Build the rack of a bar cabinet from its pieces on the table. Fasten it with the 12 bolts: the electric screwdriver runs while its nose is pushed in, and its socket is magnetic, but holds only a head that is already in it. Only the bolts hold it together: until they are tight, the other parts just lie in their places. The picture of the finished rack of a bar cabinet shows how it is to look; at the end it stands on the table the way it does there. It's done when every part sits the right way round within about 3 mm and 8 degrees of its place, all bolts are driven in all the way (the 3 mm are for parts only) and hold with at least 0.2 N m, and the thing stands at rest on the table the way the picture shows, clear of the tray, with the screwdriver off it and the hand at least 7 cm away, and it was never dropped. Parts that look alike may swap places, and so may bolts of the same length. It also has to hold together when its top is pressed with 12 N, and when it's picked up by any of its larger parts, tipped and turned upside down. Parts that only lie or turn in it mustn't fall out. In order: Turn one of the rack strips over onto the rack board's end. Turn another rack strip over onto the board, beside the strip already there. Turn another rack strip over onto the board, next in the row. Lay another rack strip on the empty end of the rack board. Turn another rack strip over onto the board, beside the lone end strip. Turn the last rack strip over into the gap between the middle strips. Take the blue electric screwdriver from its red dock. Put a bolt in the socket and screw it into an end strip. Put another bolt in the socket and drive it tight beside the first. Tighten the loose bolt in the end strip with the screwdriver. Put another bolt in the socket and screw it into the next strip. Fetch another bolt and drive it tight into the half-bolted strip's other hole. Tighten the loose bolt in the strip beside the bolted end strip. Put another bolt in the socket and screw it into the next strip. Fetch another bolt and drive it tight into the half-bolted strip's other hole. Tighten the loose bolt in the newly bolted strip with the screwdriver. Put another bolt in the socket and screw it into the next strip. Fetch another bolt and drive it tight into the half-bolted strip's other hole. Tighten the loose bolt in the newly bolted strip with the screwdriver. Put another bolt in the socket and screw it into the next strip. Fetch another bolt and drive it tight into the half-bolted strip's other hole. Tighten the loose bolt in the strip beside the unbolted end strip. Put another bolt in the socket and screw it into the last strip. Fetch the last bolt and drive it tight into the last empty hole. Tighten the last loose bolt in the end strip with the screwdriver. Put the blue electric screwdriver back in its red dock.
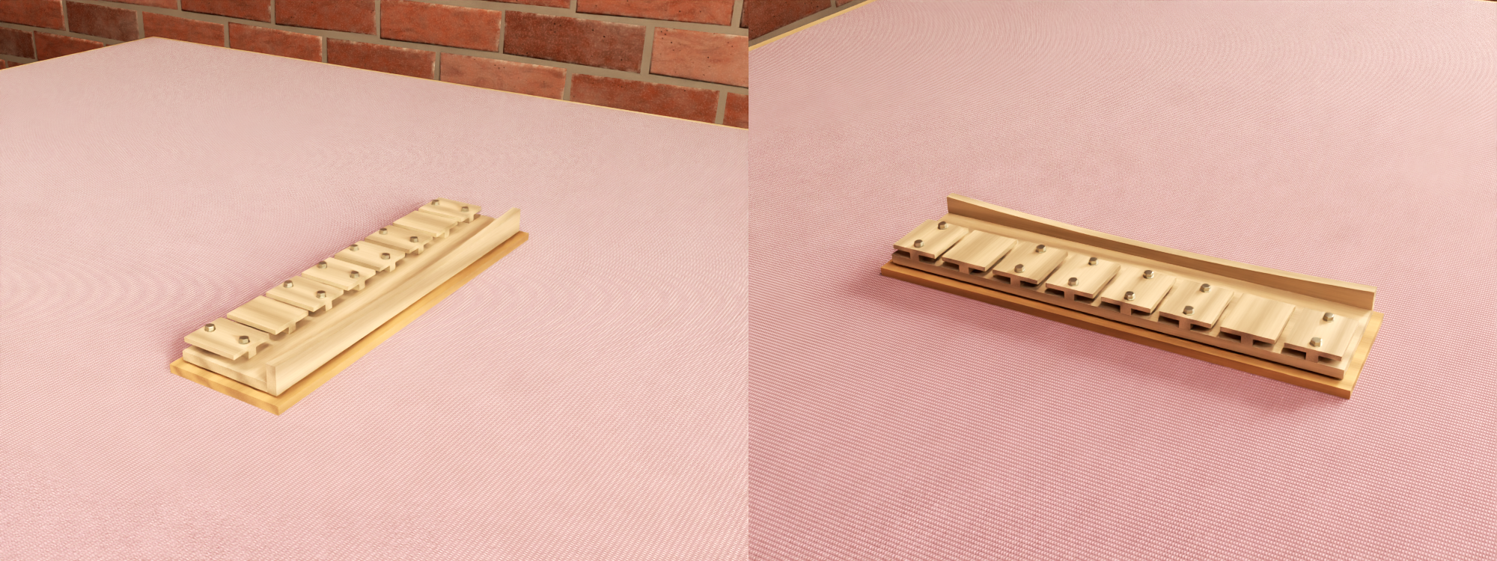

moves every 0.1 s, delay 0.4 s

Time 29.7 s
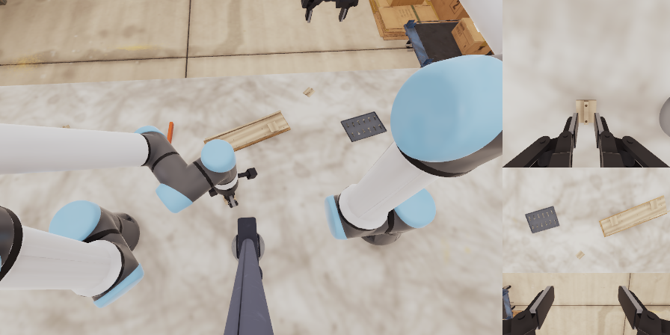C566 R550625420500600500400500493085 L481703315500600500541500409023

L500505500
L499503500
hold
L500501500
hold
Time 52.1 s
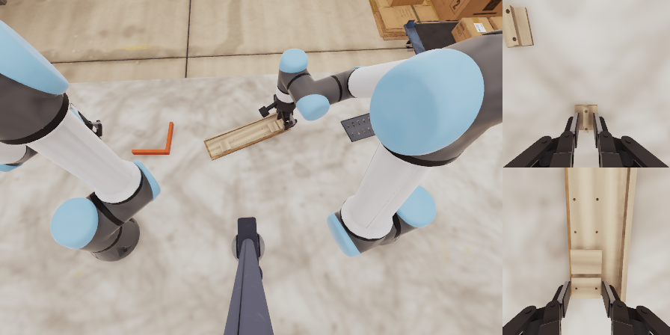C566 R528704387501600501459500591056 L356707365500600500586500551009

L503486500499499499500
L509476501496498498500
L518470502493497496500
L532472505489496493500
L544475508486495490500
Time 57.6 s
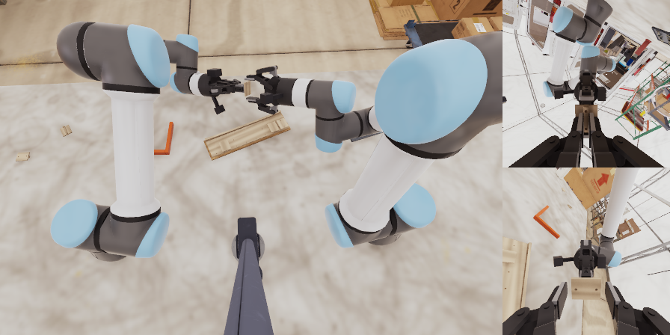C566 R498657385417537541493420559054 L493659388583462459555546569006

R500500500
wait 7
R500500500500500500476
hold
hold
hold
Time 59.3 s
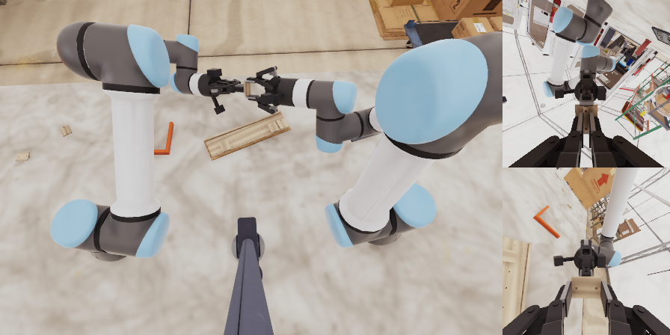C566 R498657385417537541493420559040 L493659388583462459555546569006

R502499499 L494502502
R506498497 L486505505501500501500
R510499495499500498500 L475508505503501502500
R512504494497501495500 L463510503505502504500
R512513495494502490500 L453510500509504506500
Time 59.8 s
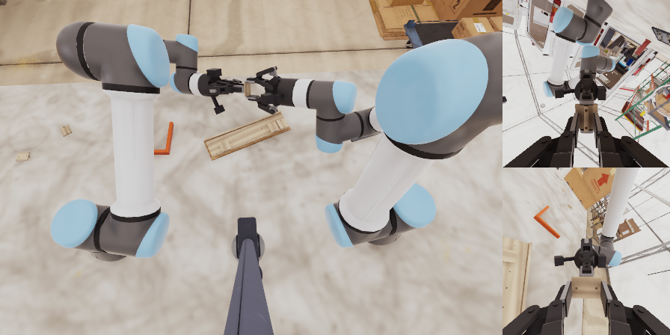C566 R498657385417537541493420559040 L492659388583462459555546569021

R511520495492502486500 L447510499512505508500
R509523495491502483500 L445509498514505510500
R507522496490503482500 L447509497515506511500
R505520497490503481500 L447510497516507512500
R504519497490503481500 L448510497516507512500
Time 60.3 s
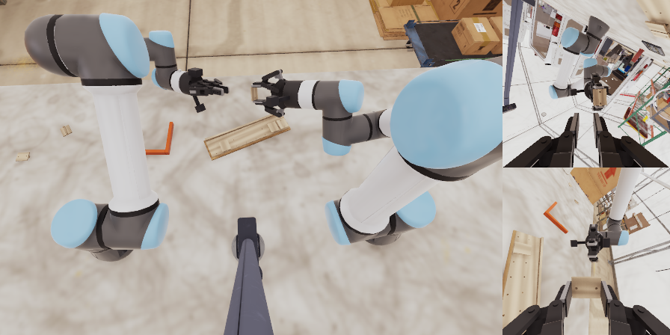C566 R504660383421547539486424564040 L473664389583472453555543572020

R504519497490503481500 L447509497517507512500
R504519498490503482500 L446510496518508513500
R504520498490503482500 L445510496518508513500
R504520497490503482500 L446510496518508513500
R504519497490503482500 L446511497519509514500
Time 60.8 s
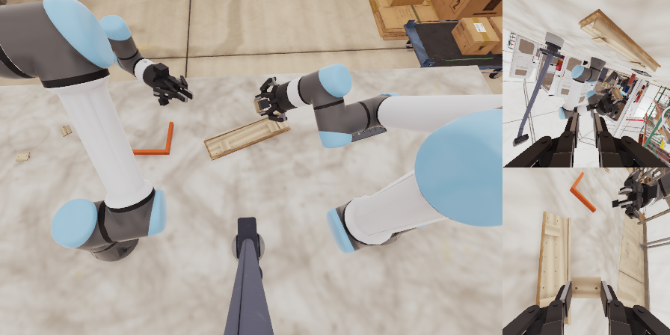C566 R507673381444577531468445577040 L443670387581503441555533577020

R504519498490503482500 L447511497520509514500
R503521498490503482500 L446512497520509514500
R503522498491502483500 L447512497519508514500
R503523498492502485500 L447511497519508514500
R503523499493502488500 L446510497519509514500
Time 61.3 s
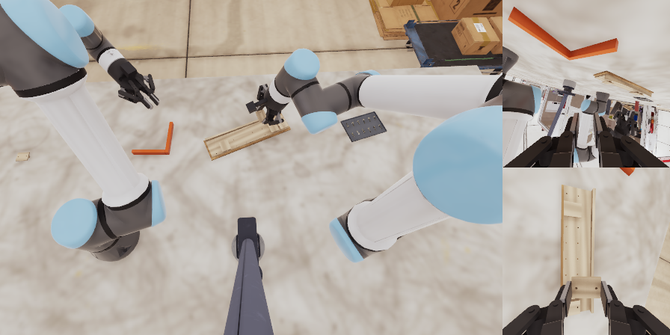C566 R509684380475595516458474587040 L414676385567541438559520578020

R502520499496501493500 L445509497518508514500
R501517500 L444508497519508514500
R500512500 L445509498518508514500
R500508500 L446509499517507513504
R500506501 L445510499517507512500
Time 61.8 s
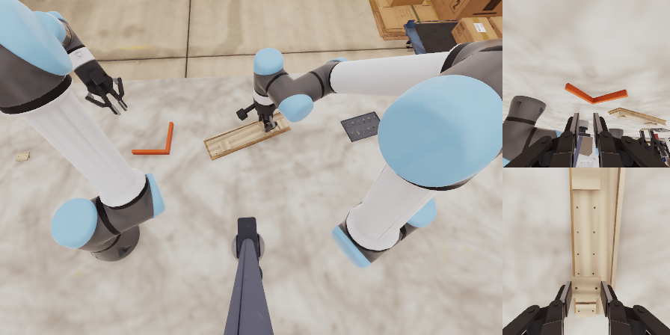C566 R511696379502600502458500591040 L384682383545575451566509574020

R500504501 L445509499516507512496
R500502500 L444509498515507512500
L445510497514506511500
L446514496513505510500
L452519496512505509500
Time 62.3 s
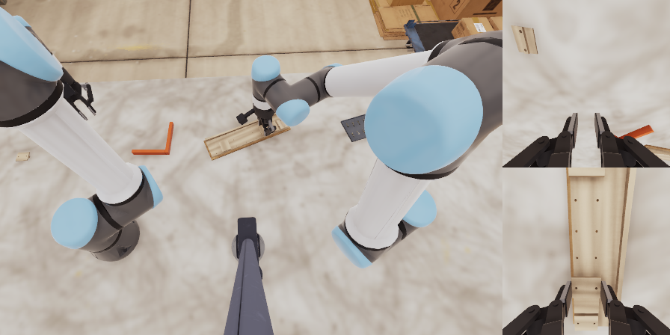C566 R511702379503600501458500591040 L354687382522594475574501567024

L465526497509504507500
L479527498505502505500
L491522499502501503500
L498514500501501502500
hold
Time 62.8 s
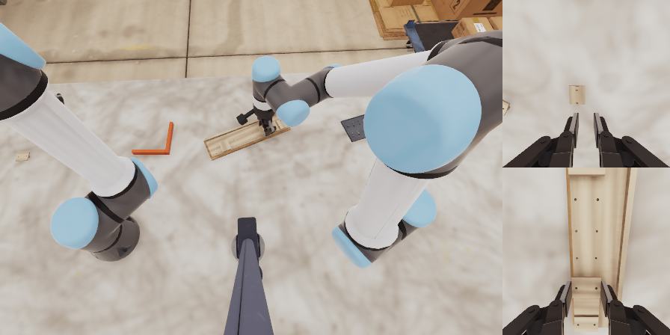C566 R511702379503600501458500591040 L328694380505600495580499561022

hold
L500500500
hold
hold
hold
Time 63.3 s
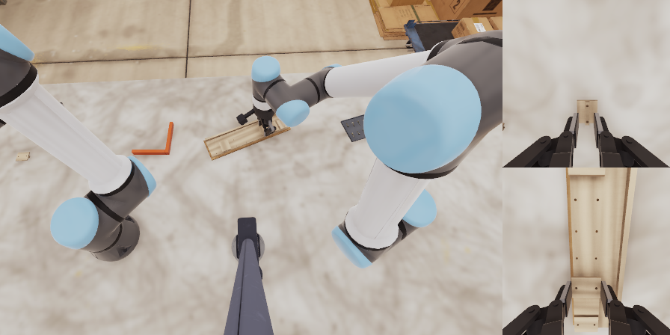C566 R511702379503600502458500591040 L322704380500600500581500559022

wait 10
R500501500 L500501500
R500503500499500500500 L500505501
R500504500 L500509501
R500504501 L501508500
L501505500
R500501500
R500501500
hold
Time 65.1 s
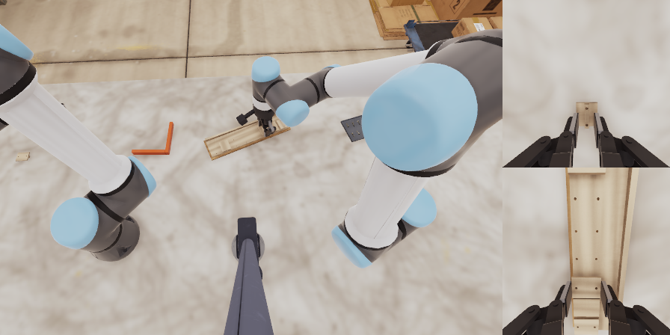C566 R511703379503600501458501591040 L322706380500600500581500559022

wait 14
R500501500500500500515 L500501500500500500478
R500501500500500500508
L500500500
hold
L500497500
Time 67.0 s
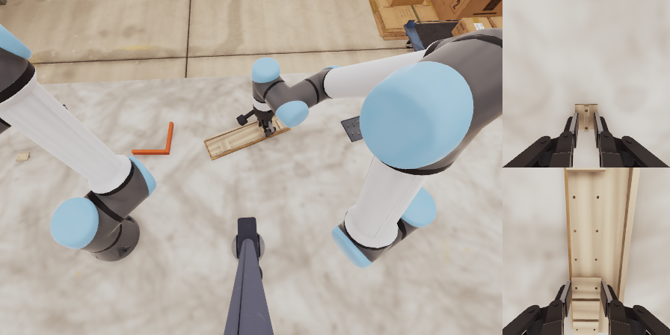C566 R511704379503600501458501591040 L322707380500600500581500559022

L500492500
L504483501499499499500
L513474501496498497500
L525470501493498496500
L539474502490497493500
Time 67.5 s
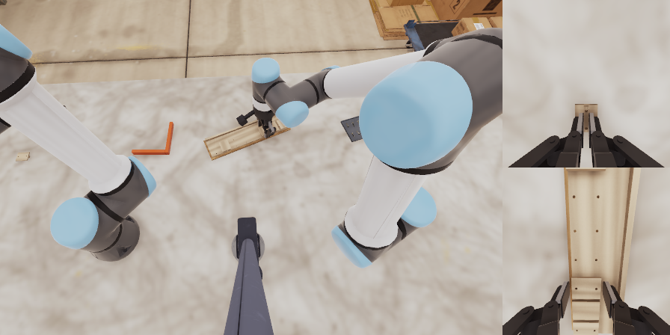C566 R511704379503600501458501591048 L322707380500600500581500559006

L549479502488495491500
L552485502487495490500
L553488503486495490500
L554490504484494489500
R500498500 L554490503484493488500
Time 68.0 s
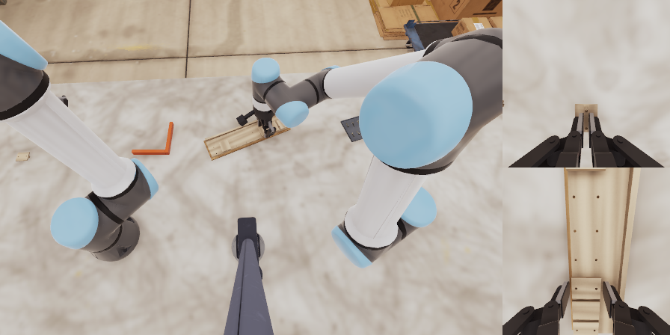C566 R511704379503600501458501591048 L330695381505600493579501561006

R499495500 L554490503484493487500
R499492500 L554490503483493487500
R500487499 L554490503482493487500
R500481499501499502504 L555489502482493486500
R499475500504498508500 L556489502482492486500
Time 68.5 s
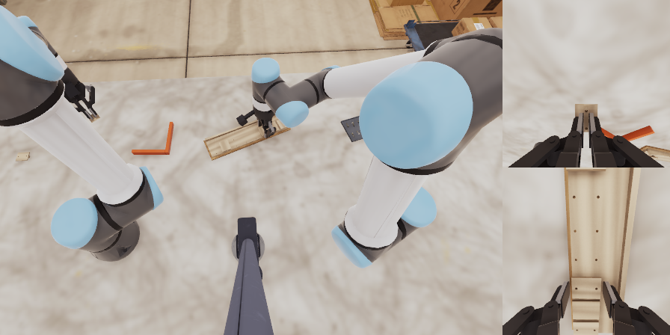C566 R511704379503600501458501591048 L359688382523592470573504568006

R499472500507498513500 L556489503481492486500
R499470501510498517500 L555489504481492486500
R499471501511498518500 L554489504481492486500
R499473501511497519500 L554489504481492486500
R499474501511497520500 L554489505481492486500
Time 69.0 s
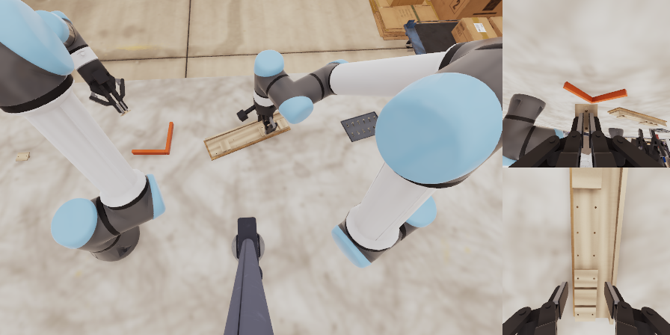C566 R510695379498600504457496590052 L392681384549568446565512575006

R499475500511497519500 L553489504482492487500
R499475500511497520500 L554489503482492487500
R500474501511497520500 L554488504482492487500
R501474501511497520504 L554488505482492487500
R500474501510497520500 L554489504483492488500
